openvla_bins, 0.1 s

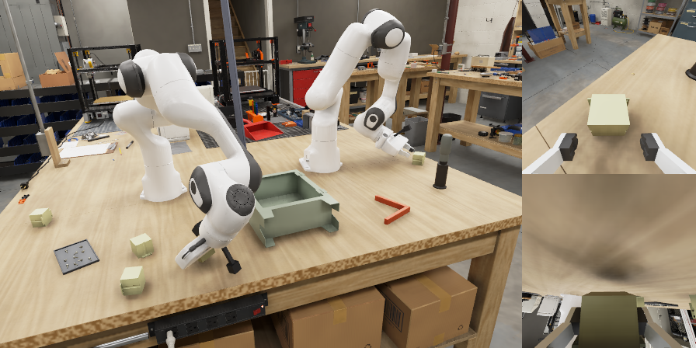R -157 205 947, -41 54 74, -63 42 -65, 48. L 681 -101 1592, 77 56 -31, -55 33 -77, 68. Camera 582, -5 -93 -37

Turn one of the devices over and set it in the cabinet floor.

127 127 128 121 132 110 122 128 128 128 128 128 128 217
